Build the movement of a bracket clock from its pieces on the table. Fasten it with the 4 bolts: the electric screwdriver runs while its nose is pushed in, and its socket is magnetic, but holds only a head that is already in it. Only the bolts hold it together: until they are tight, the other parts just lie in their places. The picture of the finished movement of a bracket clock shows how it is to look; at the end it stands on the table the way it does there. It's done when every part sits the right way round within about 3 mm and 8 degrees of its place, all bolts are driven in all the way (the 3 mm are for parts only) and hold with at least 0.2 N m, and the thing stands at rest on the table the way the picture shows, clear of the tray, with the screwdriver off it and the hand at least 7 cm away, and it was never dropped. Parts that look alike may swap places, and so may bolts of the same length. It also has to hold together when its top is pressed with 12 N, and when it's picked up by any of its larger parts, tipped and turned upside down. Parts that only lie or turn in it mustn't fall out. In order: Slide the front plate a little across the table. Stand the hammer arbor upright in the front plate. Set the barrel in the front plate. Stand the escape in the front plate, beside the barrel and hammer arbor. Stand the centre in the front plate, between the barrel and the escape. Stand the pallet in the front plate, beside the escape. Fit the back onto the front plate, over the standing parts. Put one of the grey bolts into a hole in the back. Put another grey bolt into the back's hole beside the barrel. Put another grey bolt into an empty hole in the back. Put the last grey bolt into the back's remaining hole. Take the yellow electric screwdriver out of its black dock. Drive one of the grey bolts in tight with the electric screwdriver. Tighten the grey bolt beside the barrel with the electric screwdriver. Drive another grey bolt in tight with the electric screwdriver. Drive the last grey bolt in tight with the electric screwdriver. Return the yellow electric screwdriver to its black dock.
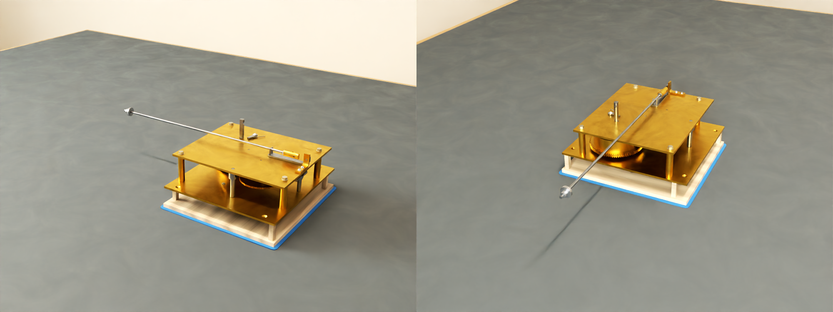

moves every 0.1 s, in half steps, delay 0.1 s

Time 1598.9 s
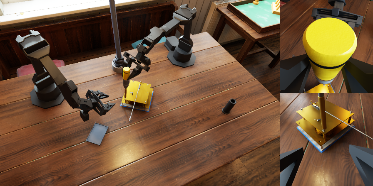C552 R481717408566557549556507417059 L497685422447561441423494564033

hold
L499456502
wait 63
L501456502
L503454505
hold
hold
hold
L503454503
hold
hold
hold
hold
hold
hold
L503456503
hold
L505458505
hold
L503454503
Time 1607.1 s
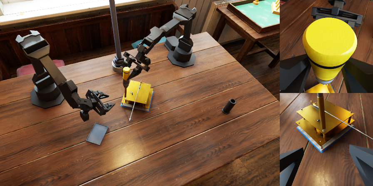C552 R481717408566557549556507417059 L497685422447561442423494564033

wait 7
L502456501492500506500
L498472499495500505500
L499482498497500503500
L497488497
L497492497498500501500
hold
hold
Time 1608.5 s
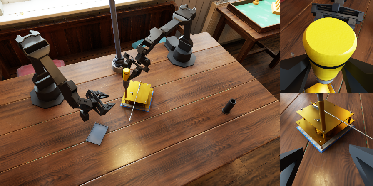C552 R481717408566557549556507417059 L497687422447562442423494564033

hold
hold
hold
hold
hold
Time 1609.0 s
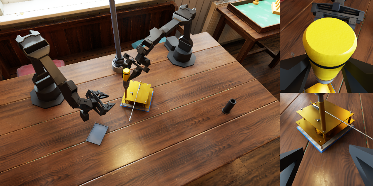C552 R481717408566557549556507417059 L497687422447562442423494564033

hold
hold
hold
hold
hold
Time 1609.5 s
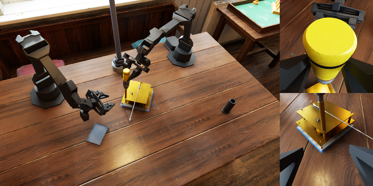C552 R481717408566557549556507417059 L497687422447562442423494564033

hold
hold
hold
hold
hold
hold
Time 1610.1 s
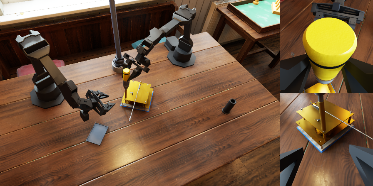C552 R481717408566557549556507417059 L497687422447562442423494564033

hold
hold
hold
hold
hold
hold
